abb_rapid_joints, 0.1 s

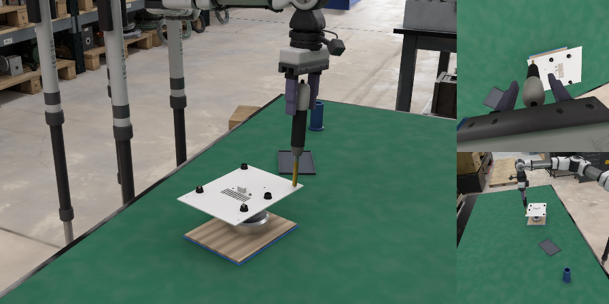R joints 69 102 -91 68 -84 93 14, 758 -374 277, 0 -10 -100, -25 -96 9, 60. Torso joints 677. Base. Camera 1157 -1436 670, -43 81 -40, 88 47 -1
MoveAbsJ [68.9,102.0,-91.2,68.4,-84.1,93.4,13.7], vmax, fine, tool0;
g_MoveTo 60.0;
Set_torso [676.7];
Set_base [0.0,0.0,0.0];

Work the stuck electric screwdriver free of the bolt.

g_MoveTo 20.0;
Set_base [-0.1,0.0,0.0];
